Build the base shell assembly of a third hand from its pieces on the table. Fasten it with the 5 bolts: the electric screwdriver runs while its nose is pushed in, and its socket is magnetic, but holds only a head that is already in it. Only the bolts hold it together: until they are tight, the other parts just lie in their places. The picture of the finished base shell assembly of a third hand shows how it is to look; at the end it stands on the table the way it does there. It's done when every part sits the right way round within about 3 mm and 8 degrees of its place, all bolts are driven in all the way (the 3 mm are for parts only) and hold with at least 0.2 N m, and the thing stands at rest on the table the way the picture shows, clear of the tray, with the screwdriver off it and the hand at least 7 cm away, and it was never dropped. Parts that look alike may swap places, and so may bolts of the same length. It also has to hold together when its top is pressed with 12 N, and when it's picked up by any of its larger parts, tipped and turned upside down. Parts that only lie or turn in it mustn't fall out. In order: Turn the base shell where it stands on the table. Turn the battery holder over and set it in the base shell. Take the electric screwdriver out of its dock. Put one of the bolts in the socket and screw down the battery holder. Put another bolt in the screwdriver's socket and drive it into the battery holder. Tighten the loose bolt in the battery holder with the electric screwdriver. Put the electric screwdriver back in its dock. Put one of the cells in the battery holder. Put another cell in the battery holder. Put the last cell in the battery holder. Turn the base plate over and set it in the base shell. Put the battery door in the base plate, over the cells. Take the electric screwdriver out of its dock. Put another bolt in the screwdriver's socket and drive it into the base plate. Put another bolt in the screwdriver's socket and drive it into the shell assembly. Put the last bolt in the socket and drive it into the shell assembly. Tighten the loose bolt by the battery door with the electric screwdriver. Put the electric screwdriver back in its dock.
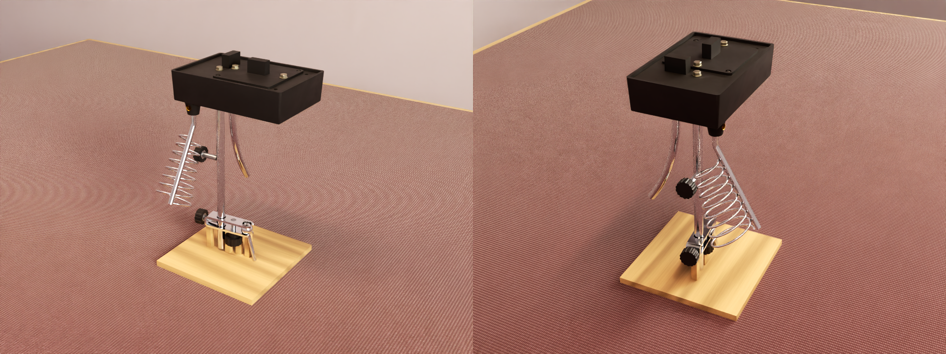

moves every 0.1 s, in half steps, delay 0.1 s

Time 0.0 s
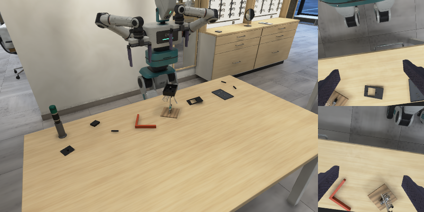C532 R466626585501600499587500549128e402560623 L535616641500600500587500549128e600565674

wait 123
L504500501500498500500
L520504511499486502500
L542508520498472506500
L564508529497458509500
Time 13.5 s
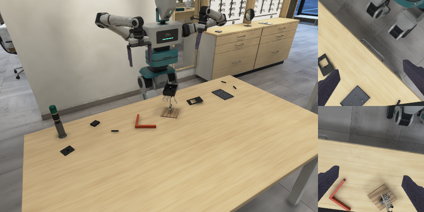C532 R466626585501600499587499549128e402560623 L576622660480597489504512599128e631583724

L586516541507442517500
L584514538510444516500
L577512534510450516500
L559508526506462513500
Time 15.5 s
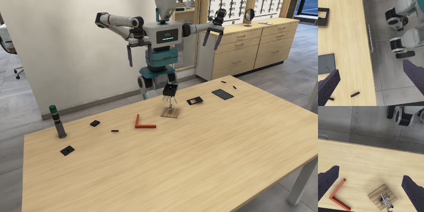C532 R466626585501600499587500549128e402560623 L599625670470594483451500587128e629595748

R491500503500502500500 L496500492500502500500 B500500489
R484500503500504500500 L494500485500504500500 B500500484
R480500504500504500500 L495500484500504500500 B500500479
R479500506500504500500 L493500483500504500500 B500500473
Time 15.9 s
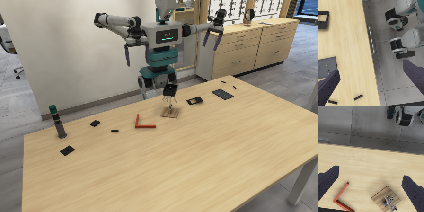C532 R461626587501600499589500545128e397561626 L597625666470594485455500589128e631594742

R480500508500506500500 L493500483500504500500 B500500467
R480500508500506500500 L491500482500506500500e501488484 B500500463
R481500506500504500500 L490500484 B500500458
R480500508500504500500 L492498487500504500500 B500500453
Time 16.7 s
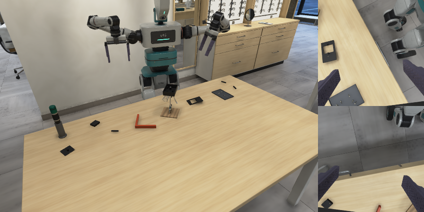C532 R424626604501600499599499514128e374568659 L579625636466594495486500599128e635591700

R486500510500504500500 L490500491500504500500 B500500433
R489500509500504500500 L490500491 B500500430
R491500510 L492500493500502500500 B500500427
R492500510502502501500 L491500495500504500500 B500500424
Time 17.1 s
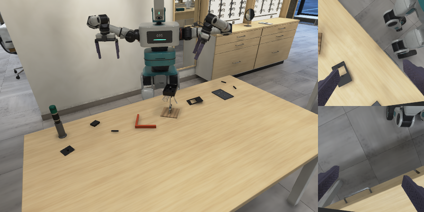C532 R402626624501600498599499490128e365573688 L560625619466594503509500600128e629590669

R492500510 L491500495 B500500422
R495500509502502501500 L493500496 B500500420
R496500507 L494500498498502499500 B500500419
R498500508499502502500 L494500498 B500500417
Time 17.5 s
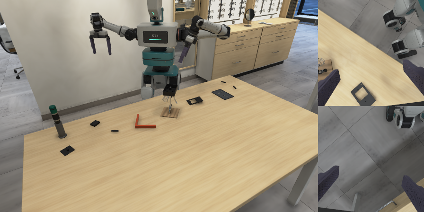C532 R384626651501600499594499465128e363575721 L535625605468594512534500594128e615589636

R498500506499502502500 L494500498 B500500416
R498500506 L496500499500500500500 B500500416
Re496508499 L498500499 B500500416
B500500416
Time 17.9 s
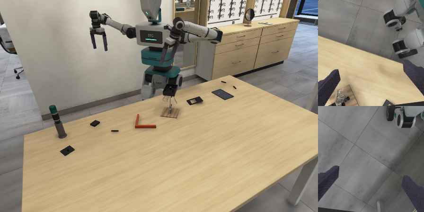C532 R373626687500600499579499439128e374578764 L503625598473594521561500579128e585589601

B500500417
R500500500 L502500501 B500500418
R501500498 B500500419
R499500496 L504500499 B500500421
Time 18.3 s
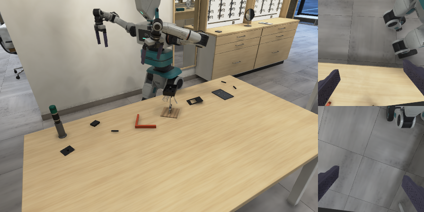C532 R371626715499600499563499423128e387578786 L478625600479594526577500564128e563589586

R500500494 L504500499 B500500423
R500500494500498500500 L507500498500498500500 B500500425
R498498493 L507500498 B500500427
R497498491500498500500 L508500496500498500500 B500500431
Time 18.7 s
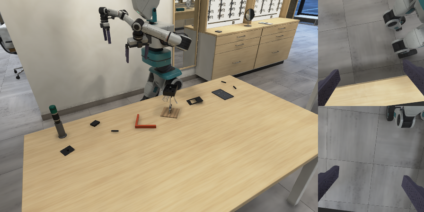C532 R377626744499600499544499410128e410577809 L454625607485594531590500544128e533589574

R496500488 L510500495500496500500 B500500434
R496500488500498500500 L510500495 B500500438
R496500488500496500500 L510500495499498502500 B500500442
R494500487500496500500 L511500493500496500500 B500500446
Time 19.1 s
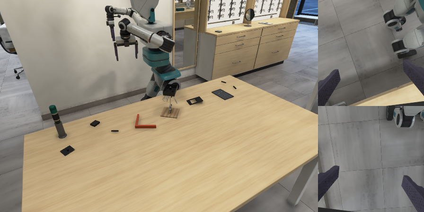C532 R387626768499600499524499403128e437573826 L435625618492594533597500524128e502590569

R492500487502496501500 L511500491500496500500 B500500450
R492500487500496500500 L511500491500496500500 B500500455
R490500484500496500500 L511500491500496500500 B500500460
R489500484500496500500 L511500491500496500500 B500500464
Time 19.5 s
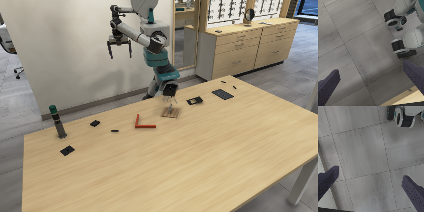C532 R395626781499600499512499401128e452569831 L424625626496594533599500513128e486591569

R489500484500496500500 L512500489500496500500 B500500469
R490500486500496500500 L513500487500496500500 B500500475
R488498486500496500500 L513500487500496500500 B500500481
R487500483500496500500 L513500485500494500500 B500500486
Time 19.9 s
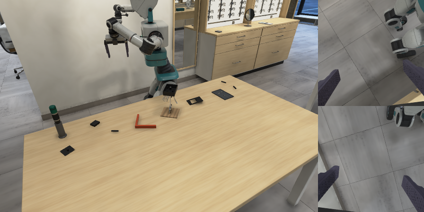C532 R400626786499600499506499400128e460565831 L420625630498594534600500507128e479592569

R485500482500494500500 L513500485 B500500491
R487500483500494500500 L513500487500496500500
R487500483500496500500 L513500487500494500500 B501500502
R485500480500496500500 L515500486500494500500 B503500509
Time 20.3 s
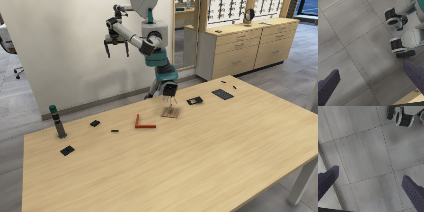C532 R398626785499600500508500400128e458561828 L421625629497594534600500509128e481594569

R485500480500494500500 L515500486500496500500 B505500515
R485500480500494500500 L515500486500494500500 B507500521
R485500480499494502500 L514500488500494500500 B509500526
R487500481499494502500 L514500488500496500500 B512500532
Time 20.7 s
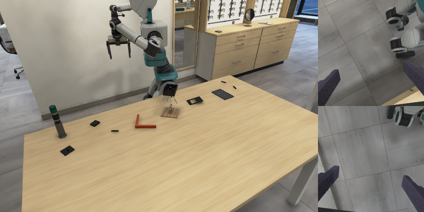C532 R389626775499600500518500402128e444558822 L427625622493594533598500518128e491596568

R487500481500496500500 L514500488501496498500 B514501538
R488500479500496500500 L514500488501494498500 B515501544
R490500478500494500500 L516502489500494500500 B516501549
R492500480 L518500491500496500500 B518501553
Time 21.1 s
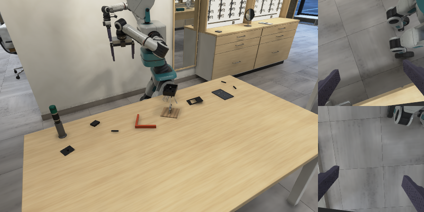C532 R375626759499600500531500405128e426556813 L433625612489594532595500532128e503597567

R492500485500496500500 L515500494500496500500 B520501557
R492500485500496500500 L513502494500496500500 B522501562
R495500484500496500500 L515500494500496500500 B523501566
R496500482499496502500 L514500496 B524501570
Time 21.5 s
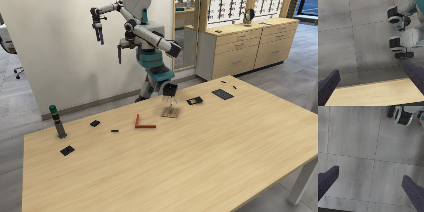C532 R356626727500600500553500415128e391554787 L448626598482594528584500554128e528599572

R497500482497496501500 L513500498500498500500 B525502573
R499500485498496499500 L511500497500496500500 B526502576
R500500487 L511500497 B527502578
R501500492500498500500 L509500499501498498500 B528502580
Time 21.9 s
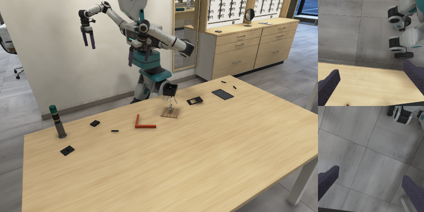C532 R344626688500600499573499431128e363553755 L466625588475594523568501573128e550600582

R500500494 L506500500 B528502581
R501500492499498502500 L506500500500498500500 B528502582
B529502583
R503498497 L504500501 B529502584
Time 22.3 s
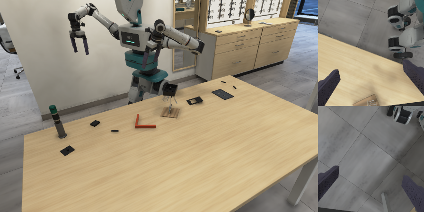C532 R342626651500600499587499450128e348553726 L483625582471594517549500587128e563601593

R501500496 L502500501 B529503584
R501500498500500500500 B528503583
B528502581
R499500504 L496500499 B528502580
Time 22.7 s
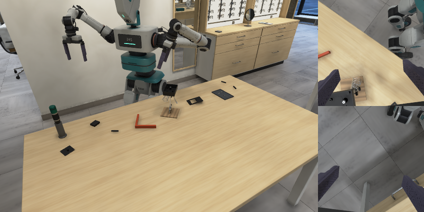C532 R349626610500600499597500474128e336553683 L504625580467594508525500597128e578601612

R494500506 L494500498 B527502578
R494500506500502500500 L495502496502502501500 B526502575
R496498507 L495500496 B525501572
R496500507500502500500 L494500494500502500500 B524501570
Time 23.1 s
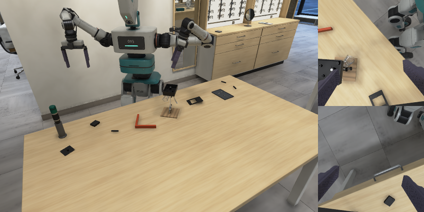C532 R364626575500600499600500498128e334553643 L522625582466594501502500600128e587601630

R491500508 L494500494 B523501566
R491500510500504500500 L496500494500504500500 B521502562
R491500510 L494500492500504500500 B520501558
R489500509498504499500 L493500489500504500500 B518501553
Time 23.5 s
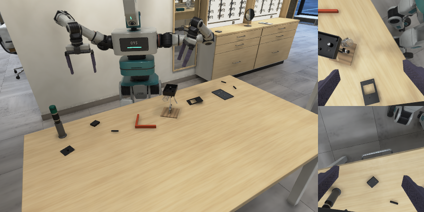C532 R382626550500600500599500516128e339554611 L536625586466594494483500599128e590600646

R484500510498504499500 L489500488500504500500 B516501548
R484500511500504500500 L489500488500504500500 B515501543
R484498510500504500500 L492500487500504500500 B513500538
R482500509500506500500 L490500484500504500500 B511500532
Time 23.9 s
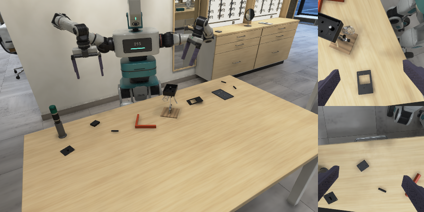C532 R398626534501600499596500529128e346556585 L545625590467594490470500595128e592598658

R480502510500506500500 L488498486500506500500 B509500526
R480500510500504500500 L490498484500506500500 B507500520
R480500510500504500500 L491500482500504500500 B505500515
R480500510500506500500 L490500484500504500500 B503500509
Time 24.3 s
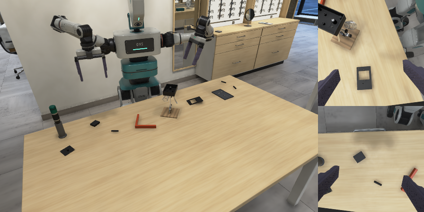C532 R403626529501600499594500533128e347557579 L548625590467594489467500594128e592597660

R478500510500506500500 L490500484498506499500
R480500510500504500500 L490500484 B501500501
R487500508 L493500489500502500500 B501500502
B501500504
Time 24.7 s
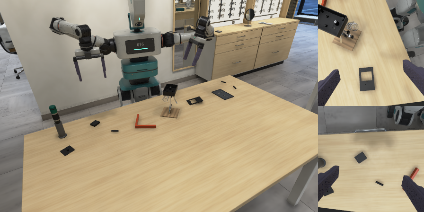C532 R400626529501600499595499531128e344560579 L547625587467594489469500595128e592595657

R503500499 L501500503 B502500506
R505500497 L503500505 B503500507
R506500496 L503500503 B503500508
R505500497 L503500503500498500500 B503500510
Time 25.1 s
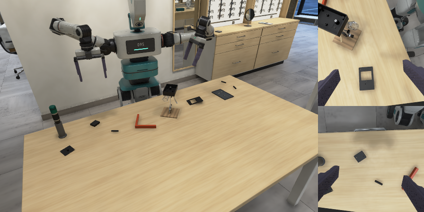C532 R403626527501600499595500532128e347560575 L549625588467594489467500595128e592595659

R504500499500498500500 L503500505 B504500512
R507500498 L503500505 B505500512
L503500503 B505500513
R503500499 L501500503500498500500 B505500514
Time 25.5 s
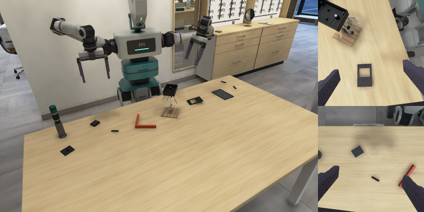C532 R408626524501600499593500536128e350559570 L551625590468594488464500593128e592596663

R503500499 L501500504 B505500515
R505500497500498500500 L501500503 B505500516
L502500501 B505500517
R503500499 L501500503 B506500517
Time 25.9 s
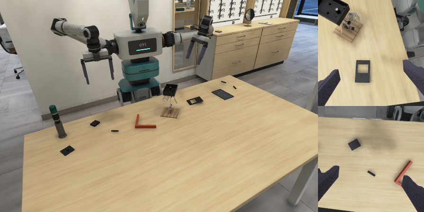C532 R415626519501600499591500541128e355559563 L554625593469594486459500591128e592596668

B506500517
B506500517
B506501517
B506501517
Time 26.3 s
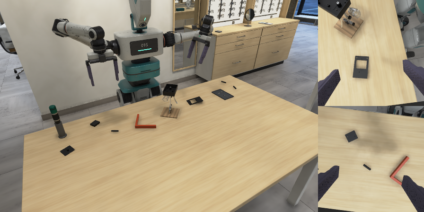C532 R424626514501600499588500547128e362558553 L558625597470594484453500588128e591596674

L502500501 B506500517
L500500500 B506500517
R498500499 B505500516
L499500497 B505500515
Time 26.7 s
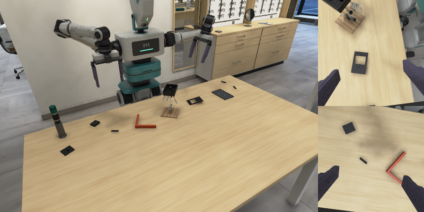C532 R431626511501600499586500551128e366558548 L561625599470594482449500586128e590596678

R497498501 L499500497 B505500514
R496500501 L499500496 B505500513
R496502501500502500500 B504500512
R497500501 L499500497 B504500511
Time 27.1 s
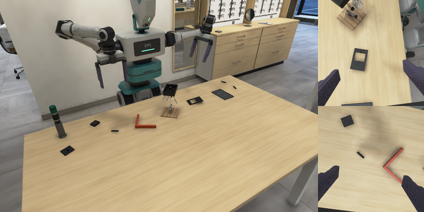C532 R437626508501600499584500554128e370559542 L564625601471594481445500584128e589596681

R497500501 B504500510
R496500501 L499500496500502500500 B503500509
R496500501 L499500496 B502500508
R495500503500502500500 L499500497 B502500506
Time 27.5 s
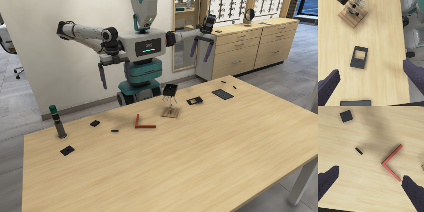C532 R441626506501600499583500556128e373559538 L565625603472594480443500582128e589596683

R493500502 L499500496500502500500 B502500504
R494500500 L500500494 B501500503
R494500500 L497500495
R495500503500502500500 L497500497
